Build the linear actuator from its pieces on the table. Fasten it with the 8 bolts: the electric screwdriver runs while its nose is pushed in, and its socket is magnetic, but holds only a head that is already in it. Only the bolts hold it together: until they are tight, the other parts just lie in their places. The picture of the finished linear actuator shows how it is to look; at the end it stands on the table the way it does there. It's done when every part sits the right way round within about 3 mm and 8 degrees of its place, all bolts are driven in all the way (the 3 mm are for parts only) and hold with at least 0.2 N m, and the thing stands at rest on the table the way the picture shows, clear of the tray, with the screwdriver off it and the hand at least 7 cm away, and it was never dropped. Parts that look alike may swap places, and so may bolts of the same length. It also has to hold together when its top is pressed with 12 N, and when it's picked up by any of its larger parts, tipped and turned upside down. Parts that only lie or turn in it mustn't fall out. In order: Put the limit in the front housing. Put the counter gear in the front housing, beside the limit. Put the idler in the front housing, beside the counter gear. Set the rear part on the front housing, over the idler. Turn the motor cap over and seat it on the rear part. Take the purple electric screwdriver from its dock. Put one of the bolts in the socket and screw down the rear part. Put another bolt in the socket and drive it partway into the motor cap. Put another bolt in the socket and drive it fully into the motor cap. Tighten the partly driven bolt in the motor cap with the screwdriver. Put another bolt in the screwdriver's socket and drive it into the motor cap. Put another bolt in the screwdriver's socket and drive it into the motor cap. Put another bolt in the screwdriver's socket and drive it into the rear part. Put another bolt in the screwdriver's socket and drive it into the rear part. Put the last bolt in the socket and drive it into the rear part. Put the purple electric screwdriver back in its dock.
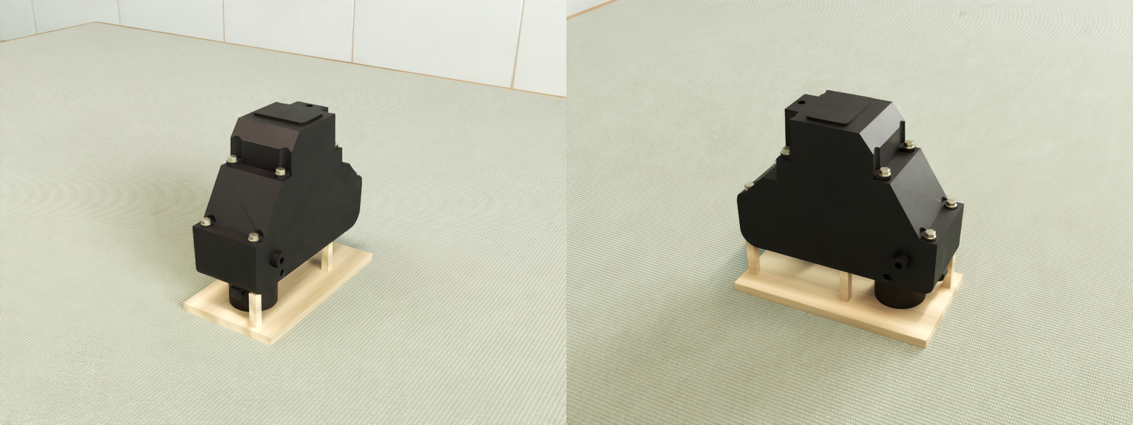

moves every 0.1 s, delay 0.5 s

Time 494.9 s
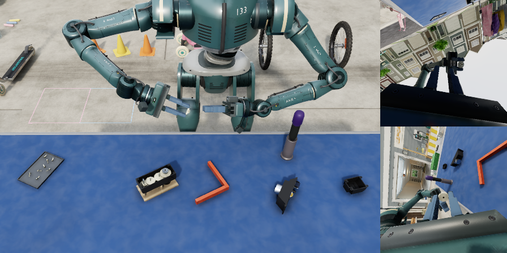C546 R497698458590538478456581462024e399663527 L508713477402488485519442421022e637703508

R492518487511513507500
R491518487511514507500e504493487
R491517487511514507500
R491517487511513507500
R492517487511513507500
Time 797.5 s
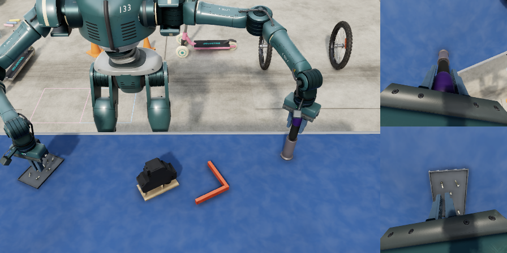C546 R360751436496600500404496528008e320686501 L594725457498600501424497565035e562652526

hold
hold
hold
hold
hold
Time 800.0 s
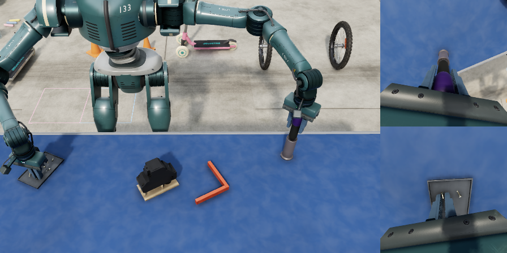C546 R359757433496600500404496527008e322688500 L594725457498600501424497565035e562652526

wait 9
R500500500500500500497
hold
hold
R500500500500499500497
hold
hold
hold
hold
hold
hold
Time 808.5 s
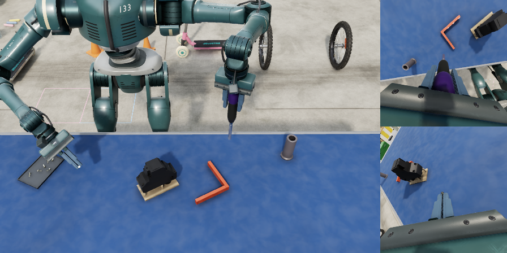C546 R406733429565565460429532437002e319693508 L533687446498600500408498539035e558641516

R521490500489488493500 L454492491500493501500
R521491500489488493500 L454492491500494501500
R522492500489488492500 L453495492500494500500
R522491501489488492500 L452495493499493500500
R523490503489488492500 L453494492499493500500e468489478
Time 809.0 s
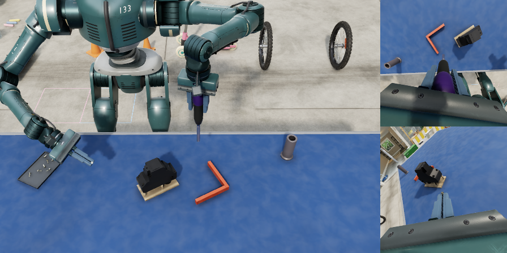C546 R417728429581548465448527419002e325700507 L508684441498600500404498528035e549636502

R522490503490489493500 L454493491500494500500
R518492501491490493500 L453494491500494500500
R512494500493492495500 L453495491500493500500
R507497500496495497500 L452494490500493500500
R504498500498498499500 L454494490499494501500
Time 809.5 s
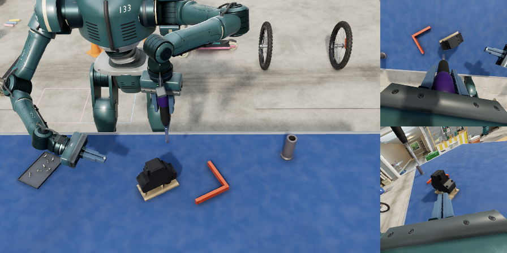C546 R430722430594527478474513404002e337707504 L480681437498600499401498514035e534630488

L458494491499495500500
L469495493500495500500
L481496496
L493498498
hold
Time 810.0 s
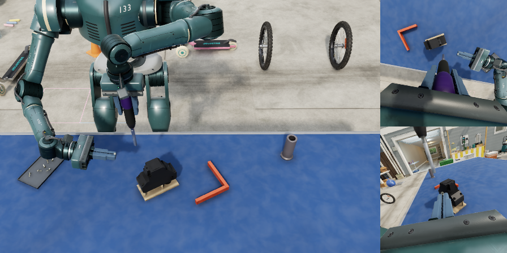C546 R438718431598515491490501400002e348709500 L457679433498600500400498503035e512626477

L500499500
hold
hold
hold
hold
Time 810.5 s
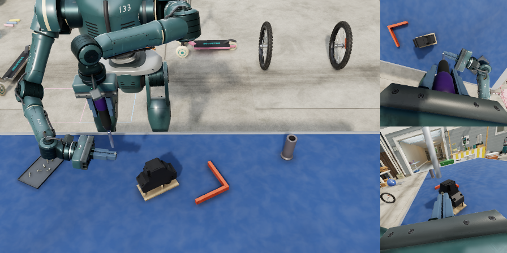C546 R438718431599514492491500400002e348709500 L439676429498600499400498495035e498626474

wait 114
L500502501
L500506501
L500511501
L500513501
L500513501
L500510501
L500507501
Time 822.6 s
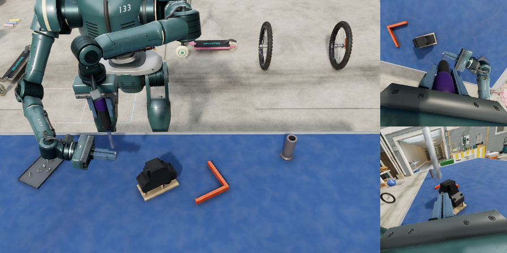C546 R438718431599514491491500400002e348709500 L439677429498600499400498495035e498626474

L500505501
L500503500
L500501500500501500500
L500500500500505500500
L500500500500512500500
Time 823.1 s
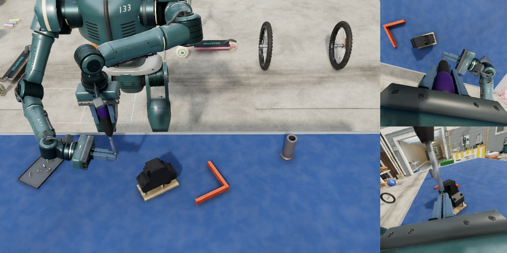C546 R438718431599514491491500400002e348709500 L439684430498600499400498495035e499629473

L500499500500523500500e501499501
L500499500500532500500
L500499501499536500500
L500500501500537500500
L500500501500538500500
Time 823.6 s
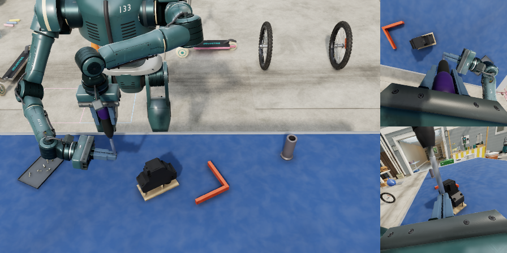C546 R438718431599514491491500400002e348709500 L439686430498600499400498501035e499630473

L499500501500538500500
L500500501500537500500
L500500501500533500500
L500500501500523500500
L500500500500510500500
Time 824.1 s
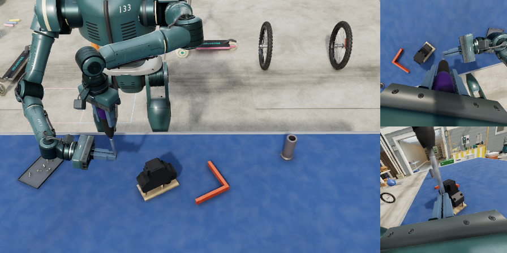C546 R439718431599514491491500400002e348709500 L439686429498600500416498554035e500631472

L500500500500496500500
L500501500500488500500
hold
L500501500500497500500
hold
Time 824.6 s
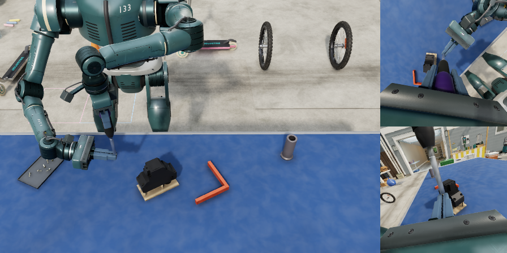C546 R439718431599514492491500400002e348709500 L437686429498600502464498593035e500633472

hold
hold
hold
hold
hold
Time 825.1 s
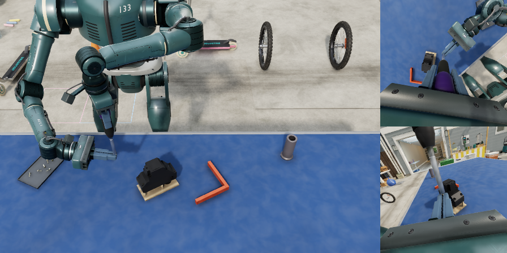C546 R438718431599514492491500400002e348709500 L437686429498600502454498589035e500633472

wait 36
L500500501
hold
L501500501
R500499500500500499500 L501500502
hold
L500500500
L499499499501496500500
L499500500500490500500
L500500500500479500500
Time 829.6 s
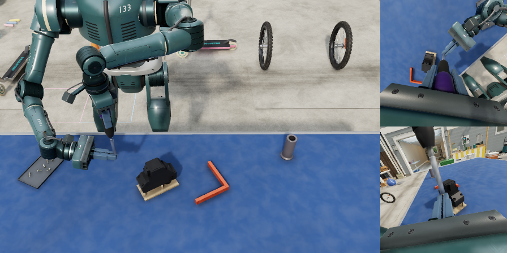C546 R439718431599514492491500400002e348709500 L438686429498600501454498589035e501633472

L500499500500469500500
L500499499500463500500
L500499500500462500500e499493502
L501498500500462500500
L501498500500463500500
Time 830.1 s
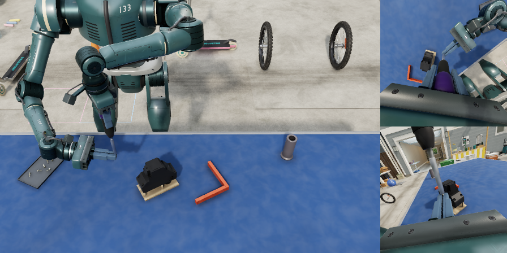C546 R438718431599514492491500400002e348709500 L438686429498600501444498583035e500633472

L501499500500463500500
L501499501500465500500
L501499501500474500500
L500498500500486500500
L500499500500501499500
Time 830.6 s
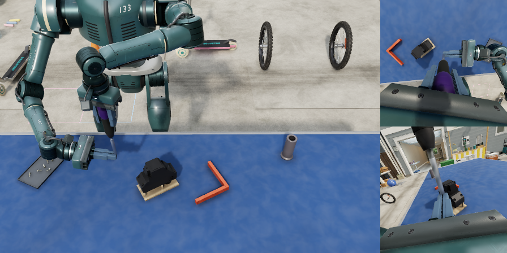C546 R439718431599513492492500400001e348709500 L439686429498600500406498534035e500630473

L500499500500512500500
L500499500500510500500
hold
hold
hold
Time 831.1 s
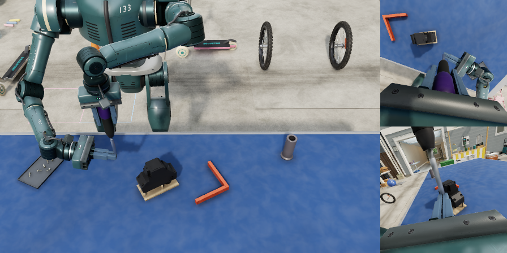C546 R439718431599513492491500400001e348709500 L440686430498600498402497483035e500629473

hold
hold
hold
hold
hold
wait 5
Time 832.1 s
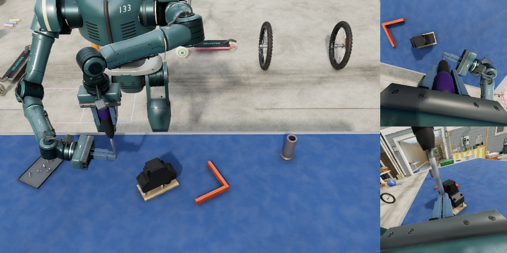C546 R438718431599514491491500400000e348709500 L440686430498600499400498494035e500629473

hold
hold
hold
hold
hold
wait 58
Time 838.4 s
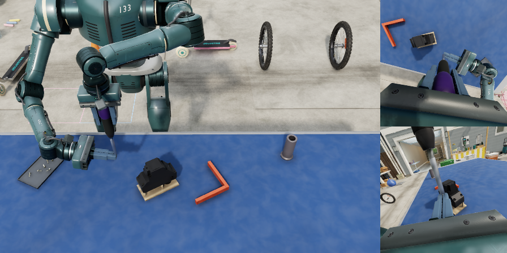C546 R438718431599514491491500400000e348709500 L440686430498600499400498494035e500629473

hold
hold
hold
hold
hold
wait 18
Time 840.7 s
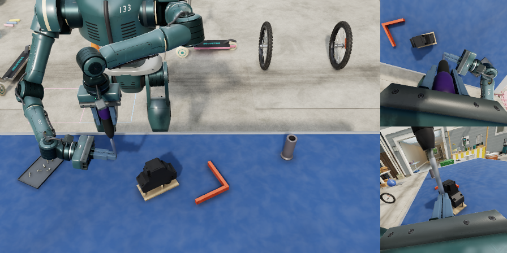C546 R438718431599514491491500400000e348709500 L440686430498600499400498494035e500629473

hold
hold
hold
hold
hold
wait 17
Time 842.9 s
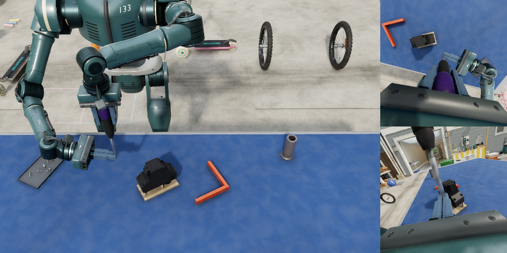C546 R438718431599514491491500400000e348709500 L440686430498600499400498494035e500629473

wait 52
R500500500500500500514
R500500500500500500509
hold
L500499501
hold
R498500500 L500497500
R495501500 L500494500500501500500
R487502501500500501500 L503490498500502500500
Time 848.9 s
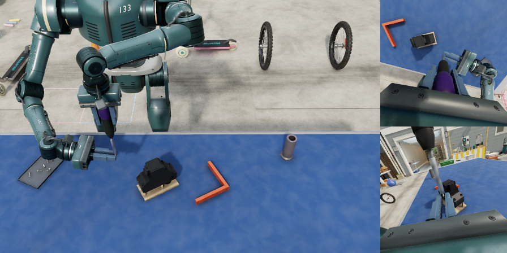C546 R438718431599514491491500400009e348709500 L440686430498600499400498494035e500629473

R480503502501501502500 L507489495500503500500
R475505503503503506500 L516498489500507500500
R473509504505504510500 L525510484500511500500
R473510506506506512500 L529517480500513500500
R474510507506507513500 L529518477500513500500
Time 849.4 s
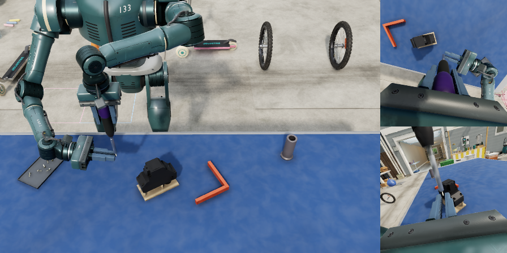C546 R437718431599514491491500400009e348709500 L440685430498600499400498495035e500629473

R473511508507508514500 L527518478500513500500
R472510508507508515500 L525518480500512500500
R472510509507507515500 L518520486500509500500
R471509509507507514500 L512520491499505500500
R470509508507507514500 L505514496
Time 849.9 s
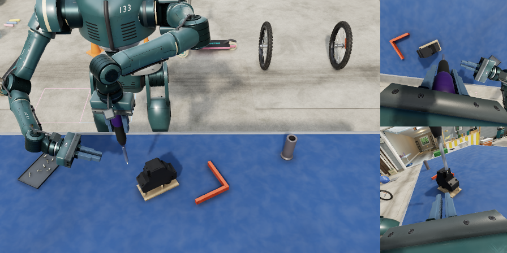C546 R424722433594530485483506402009e336706504 L451688421498600499401498512035e505632473

R470510507507507515500 L501507499
R471511507508508515500 L500501501
R471511508508508514500 L500499501
R470511508507507515500
R469511508507507515500
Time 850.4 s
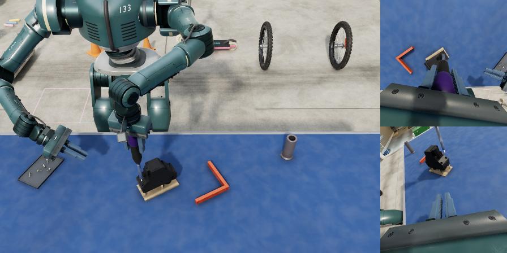C546 R409728437580557478466512407009e321696509 L461699413498600499404498528035e508639472

R470510508507508515500
R470510509507508514500
R470510510507507514500
R470510510508507515500
R471510510507507515500
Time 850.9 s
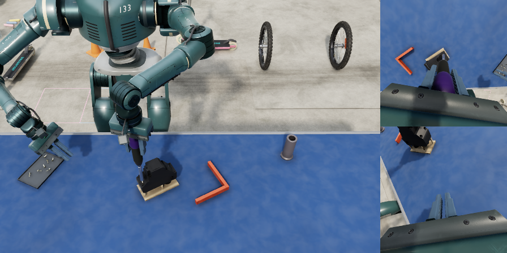C546 R395735440560577478451513414009e313687511 L461700413498600499404498528035e508640472

R470510510507507515500
R470510510507508514500
R470510509507508514500
R473507508507507514500
R478505507506505512500
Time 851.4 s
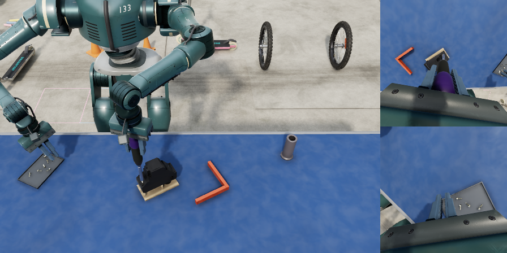C546 R377742445530594484435508425009e310682512 L461700413498600499404498528035e508640472

R486503505504503507500
R493502503502502504500
hold
hold
hold
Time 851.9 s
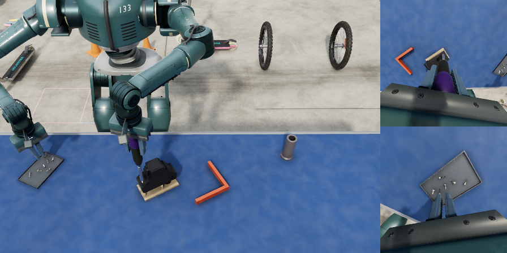C546 R363747449505600493425500434009e309681512 L461700413498600499404498528035e508640472

hold
hold
hold
hold
hold
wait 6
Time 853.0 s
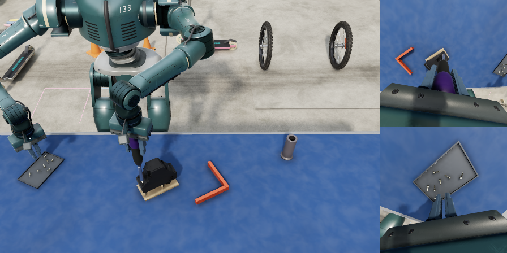C546 R359748451498600497423496437009e310681511 L461700413498600499404498528035e508640472

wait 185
L499498500
L499499500
L499500500
L500502500
L500503500
L500504500
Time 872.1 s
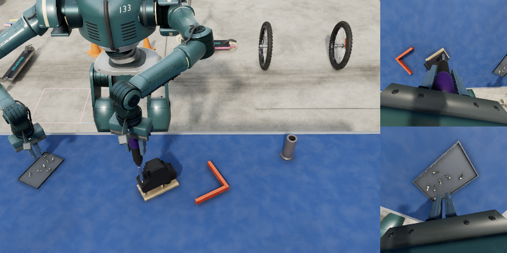C546 R359748451498600497423496437009e310681511 L461700413498600499404498528035e508640472

L500505500
L500505501
L500504501
L500503500
L500502500
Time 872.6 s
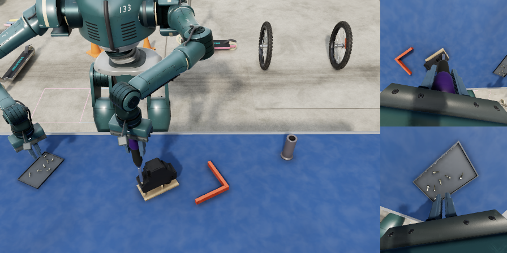C546 R359748451498600497423496437009e310681511 L461701413498600499404498528035e508640472

L500502500
L500502501
L500502501
L500499500
hold
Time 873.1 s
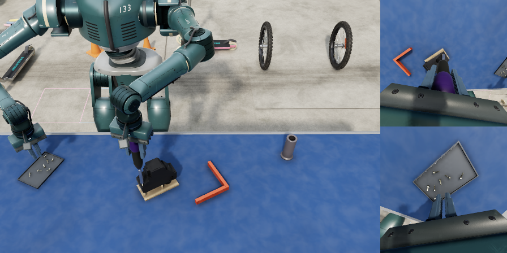C546 R359748451498600497423496437009e310681511 L461704413497600499404498528035e508642472

hold
hold
hold
hold
hold
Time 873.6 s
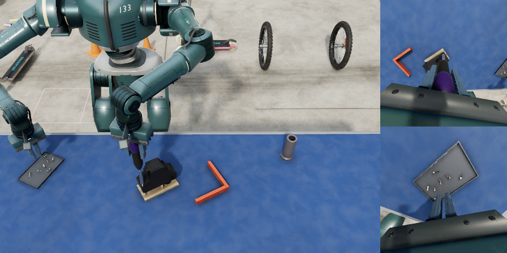C546 R359748451498600497423496437009e310681511 L461705413498600499404498528035e508642472

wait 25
L501500501
hold
L501499501
L500498500
hold
hold
L499499500
L499500500
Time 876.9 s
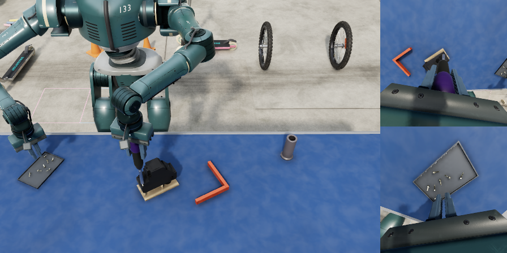C546 R359748451498600497423496437009e310681511 L461705413497600499404498528035e509642472

L500502500
L500503500
L500502500
L500502500
L500503500
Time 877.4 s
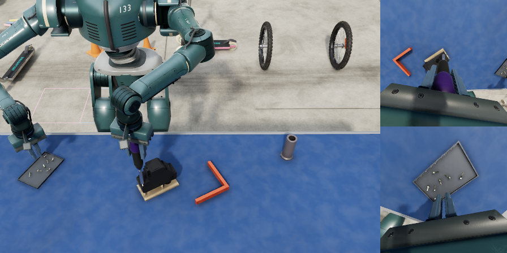C546 R359748451498600497423496437009e310681511 L461705413497600499404498528035e508642472

L500503500
L500502501
hold
L500503500
hold
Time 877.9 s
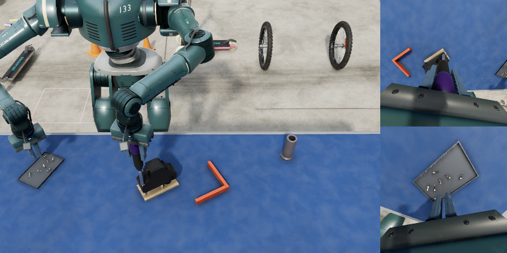C546 R359748451498600497423496437009e310681511 L461707413498600499404498528035e508643472

L500499500
hold
hold
hold
hold
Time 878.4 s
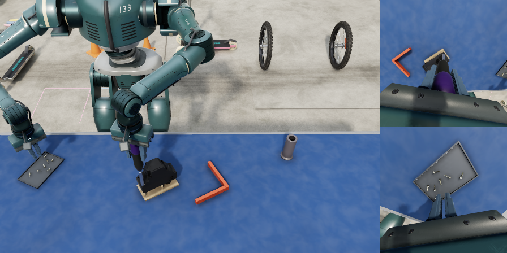C546 R359748451498600497423496437009e310681511 L461707413498600499404498528035e508643472

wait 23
L500501500
L500503500
L500504500
hold
hold
hold
L500503500
L500504500
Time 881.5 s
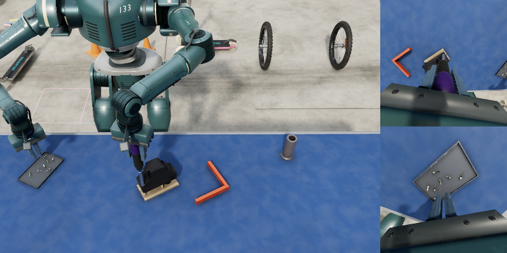C546 R359748451498600497423496437009e310681511 L461707413498600499404498528035e508643472

L500506500
hold
L500505500
L500506500
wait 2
L500506500
hold
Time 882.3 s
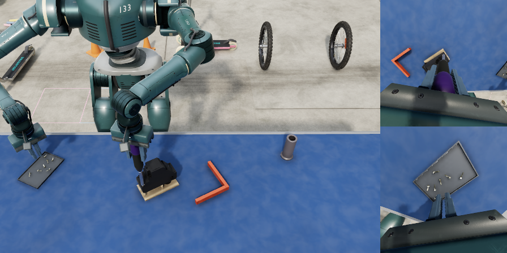C546 R359748451498600497423496437009e310681511 L461708413498600499404498528035e508644472

L500506500
L500507500
hold
hold
hold
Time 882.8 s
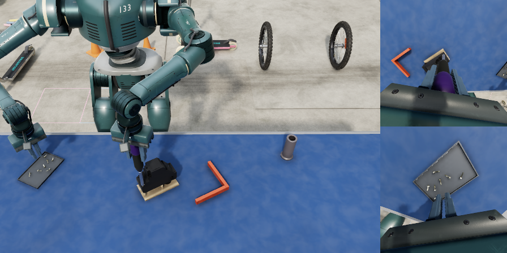C546 R359748451498600497423496437009e310681511 L461708413498600499404498528035e508644472

hold
hold
hold
hold
hold
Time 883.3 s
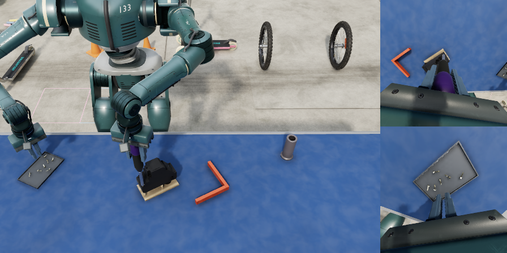C546 R359748451498600497423496437009e310681511 L461708413498600499404498528035e508644472

L500507500
hold
hold
hold
hold
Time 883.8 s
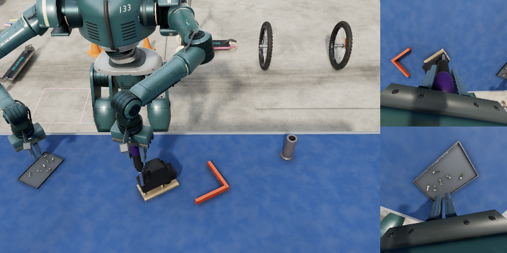C546 R359748451498600497423496437009e310681511 L461708413498600499404498528035e508644472

hold
hold
hold
L501507500
hold
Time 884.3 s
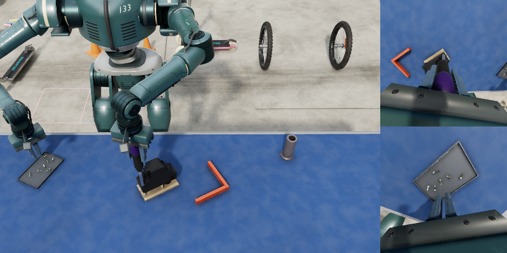C546 R359748451498600497423496437009e310681511 L461709413498600499404498528035e508644472

hold
hold
hold
hold
hold
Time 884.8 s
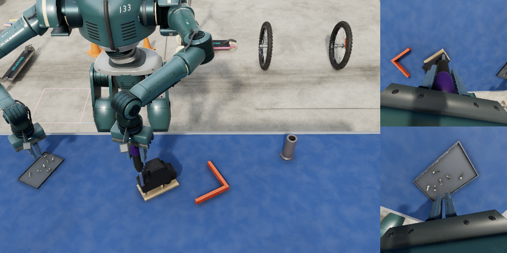C546 R359748451498600497423496437009e310681511 L461709413498600499404498528035e508644472

hold
L500507500
hold
hold
hold
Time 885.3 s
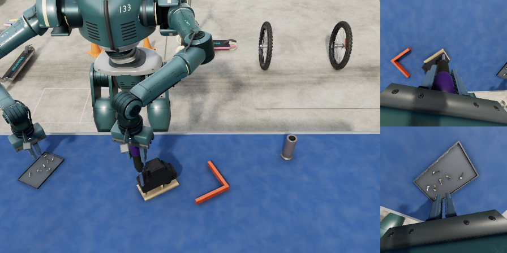C546 R359748451498600497423496437009e310681511 L461709413498600499404498528035e508644472

hold
hold
hold
hold
hold
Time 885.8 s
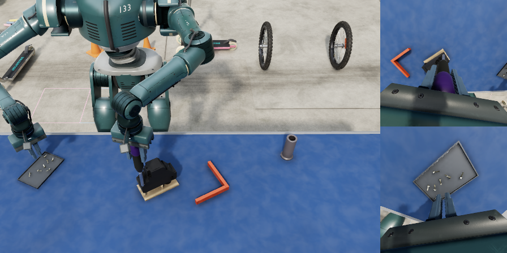C546 R359748451498600497423496437009e310681511 L461709413498600499404498528035e508644472

L500507500
hold
hold
hold
hold
